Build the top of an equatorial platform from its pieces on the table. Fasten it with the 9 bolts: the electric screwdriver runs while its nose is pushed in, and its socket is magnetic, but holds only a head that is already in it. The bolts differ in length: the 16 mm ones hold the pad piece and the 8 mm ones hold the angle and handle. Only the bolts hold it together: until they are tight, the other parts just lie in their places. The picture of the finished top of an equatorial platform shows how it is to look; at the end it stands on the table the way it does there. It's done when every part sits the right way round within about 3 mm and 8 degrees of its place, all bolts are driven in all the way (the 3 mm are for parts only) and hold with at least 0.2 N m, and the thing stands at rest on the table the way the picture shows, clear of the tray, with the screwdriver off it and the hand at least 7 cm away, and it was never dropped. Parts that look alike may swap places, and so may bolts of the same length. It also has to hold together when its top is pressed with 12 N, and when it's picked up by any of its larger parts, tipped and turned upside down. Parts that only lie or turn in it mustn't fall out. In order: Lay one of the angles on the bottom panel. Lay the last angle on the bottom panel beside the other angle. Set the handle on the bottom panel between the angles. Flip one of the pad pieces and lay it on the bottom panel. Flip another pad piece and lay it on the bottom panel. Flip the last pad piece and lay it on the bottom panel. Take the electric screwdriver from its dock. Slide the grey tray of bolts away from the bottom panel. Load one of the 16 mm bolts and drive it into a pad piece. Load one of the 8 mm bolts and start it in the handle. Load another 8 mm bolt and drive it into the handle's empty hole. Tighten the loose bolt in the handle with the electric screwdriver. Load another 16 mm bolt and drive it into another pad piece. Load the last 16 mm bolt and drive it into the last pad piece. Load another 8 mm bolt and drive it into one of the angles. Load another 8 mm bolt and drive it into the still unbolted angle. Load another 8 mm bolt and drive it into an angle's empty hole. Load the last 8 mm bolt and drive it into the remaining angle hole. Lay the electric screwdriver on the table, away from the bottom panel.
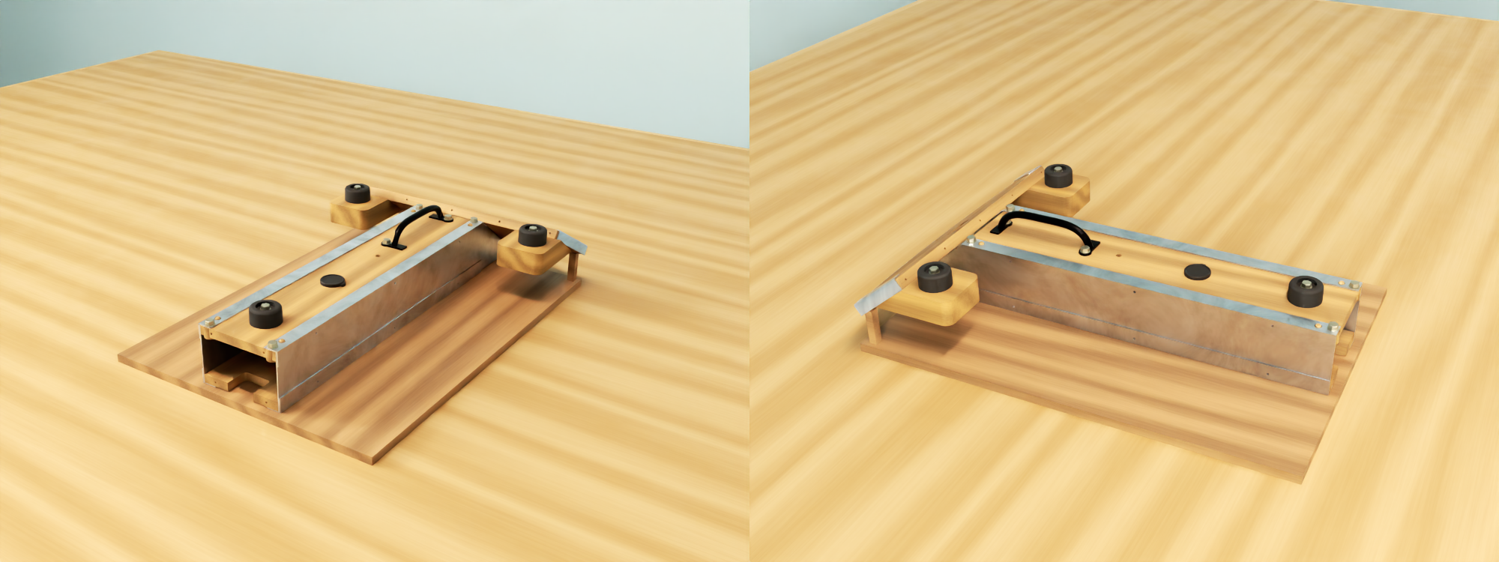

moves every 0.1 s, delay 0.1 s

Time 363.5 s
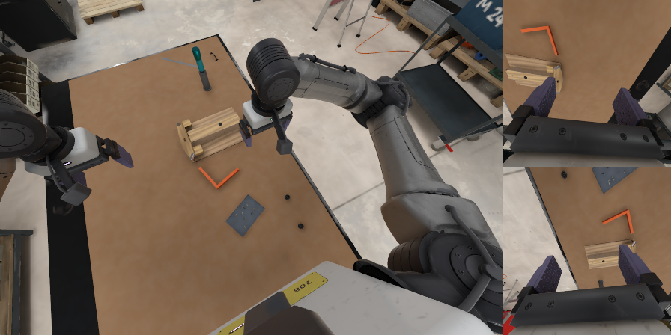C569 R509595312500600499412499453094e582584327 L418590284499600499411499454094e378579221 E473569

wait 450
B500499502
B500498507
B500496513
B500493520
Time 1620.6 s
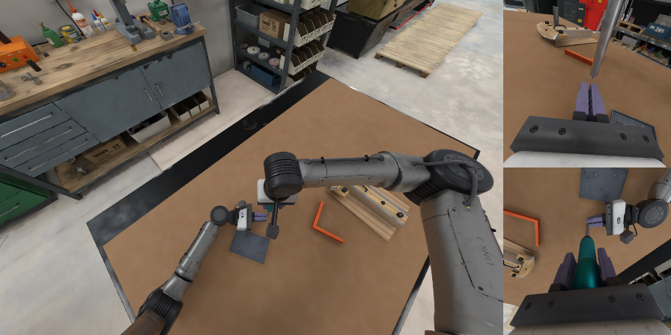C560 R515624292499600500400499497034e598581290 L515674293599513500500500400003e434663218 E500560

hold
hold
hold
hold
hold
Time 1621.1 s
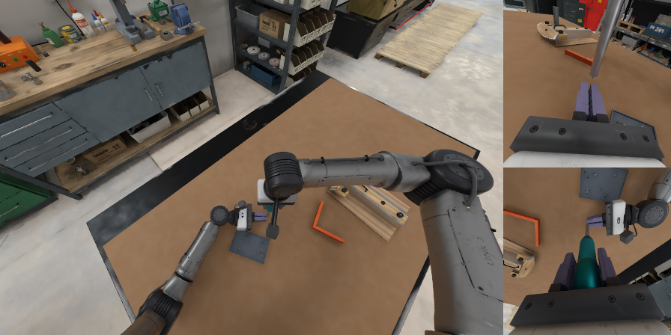C560 R515624292499600500400499497034e598581290 L515674293599513500500500400003e434663218 E500560

hold
hold
hold
hold
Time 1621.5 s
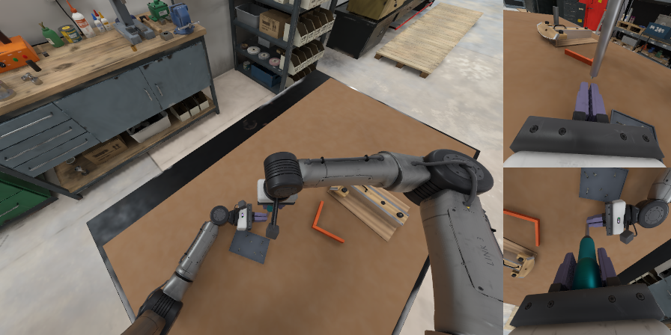C560 R515624292499600500400499497034e598581290 L515674293599513500500500400003e434663218 E500560

hold
hold
hold
hold
hold
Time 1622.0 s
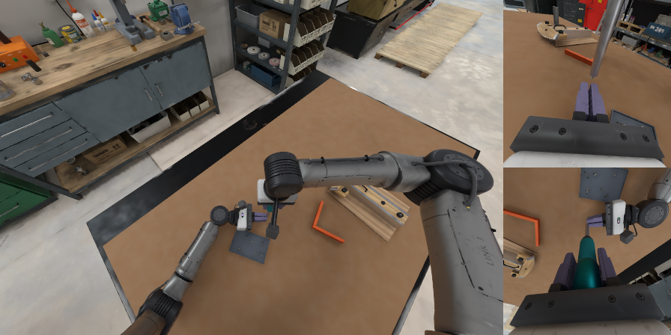C560 R515624292499600500400499497034e598581290 L515674293599513500500500400003e434663218 E500560

hold
hold
hold
hold
hold
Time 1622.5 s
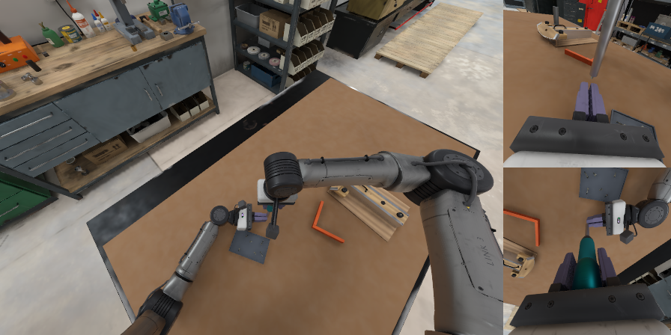C560 R515624292499600500400499497034e598581290 L515674293599513500500500400003e434663218 E500560

hold
hold
hold
hold
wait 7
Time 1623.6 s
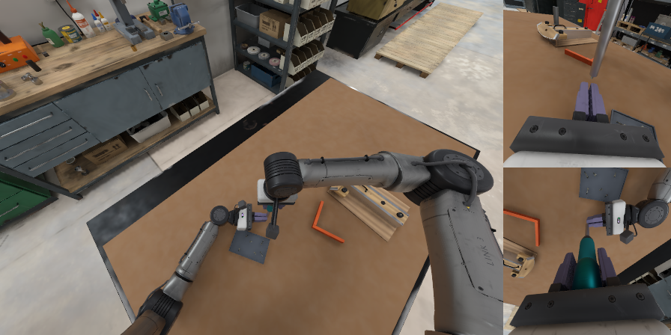C560 R515624292499600500400499497034e598581290 L515674293599513500500500400003e434663218 E500560

hold
L500500500500500500506
R499500500
R499501500
R498502500
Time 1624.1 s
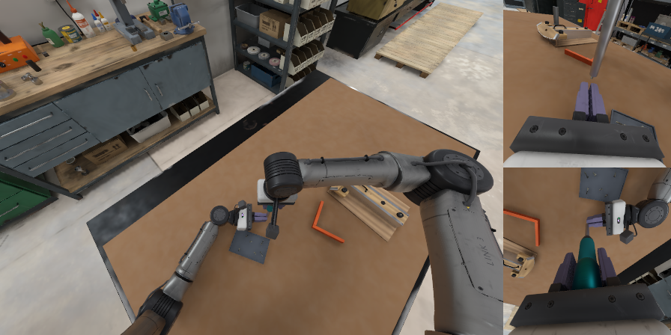C560 R515624292499600500400499497034e598581290 L515674293599513500500500400003e434663218 E500560

R498503500
R498503500
R498503500
R498503500
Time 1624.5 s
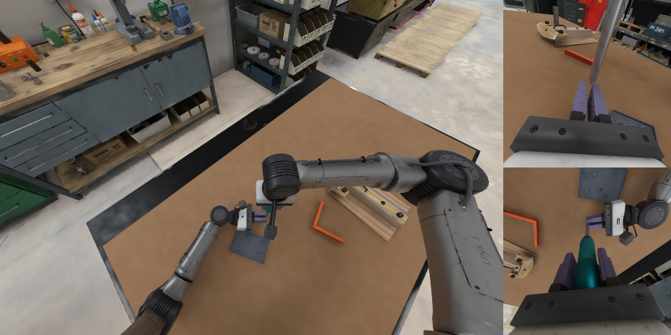C560 R514626292499600500400499497034e597582290 L515674293599513500500500400007e434663218 E500560

R499503501
R500502501
R501501501
R501501500
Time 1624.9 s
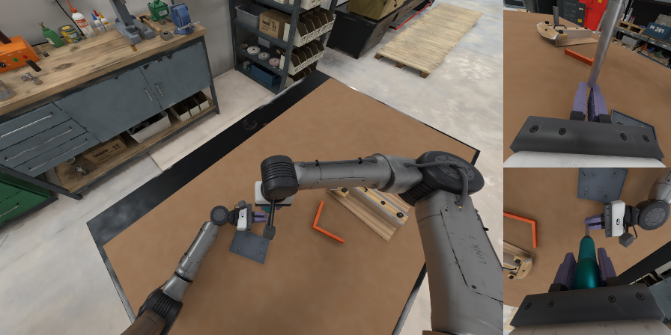C560 R514627292499600500400499497034e597583290 L515674293599513500500500400007e434663218 E500560

R501501500
R500501500
hold
hold
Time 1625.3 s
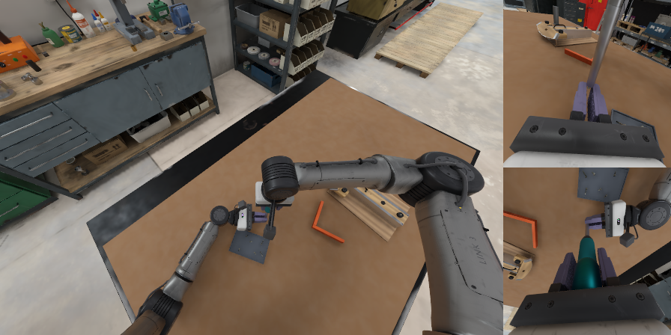C560 R514628292499600500400499497034e597583290 L515674293599513500500500400007e434663218 E500560

hold
hold
hold
hold
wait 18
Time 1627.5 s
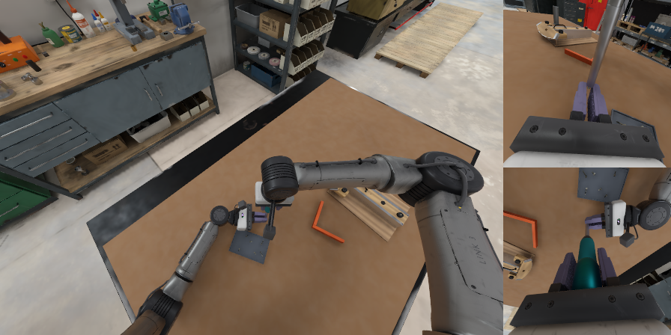C560 R514628292499600500400499497034e597583290 L515674293599513500500500400007e434663218 E500560

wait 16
L500499500500500500493
hold
hold
hold
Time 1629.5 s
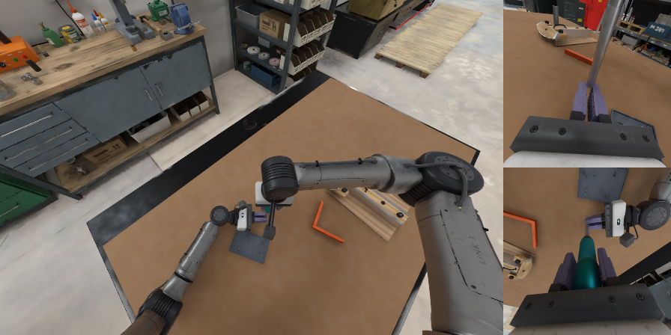C560 R514628292499600500400499497034e597583290 L515674292599513500500500400007e434663218 E500560

hold
hold
hold
hold
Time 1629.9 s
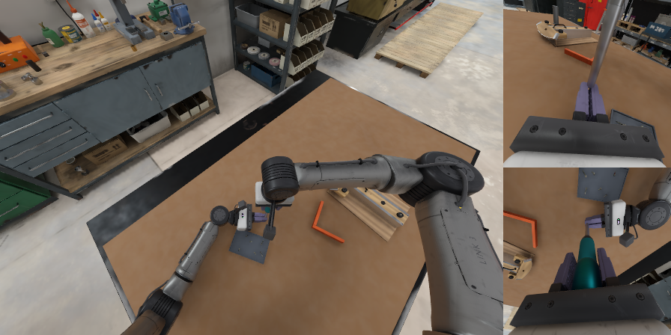C560 R514628292499600500400499497034e597583290 L515674292599513500500500400002e434663218 E500560

hold
hold
hold
hold
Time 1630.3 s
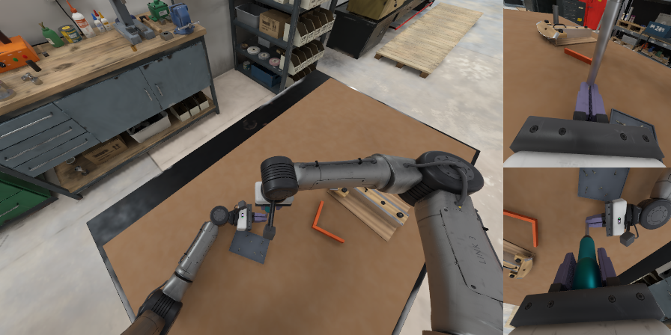C560 R514628292500600501400500497034e597583291 L515674292599514500500500400002e434663218 E500560

hold
L500498501
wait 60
R499501499
R499500498
R500499498
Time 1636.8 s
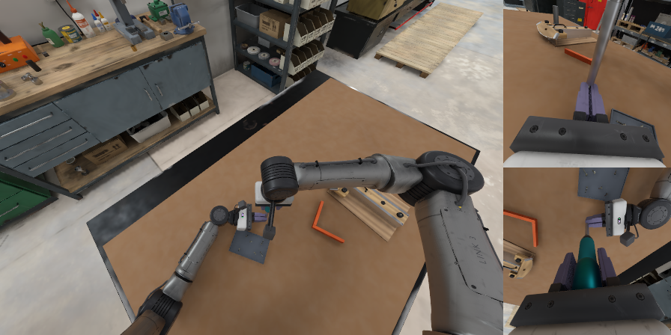C560 R514627292500600501400500497034e596583291 L515674292599514500500500400002e434663218 E500560

R500499499
R500498499
R499497499
R499497500
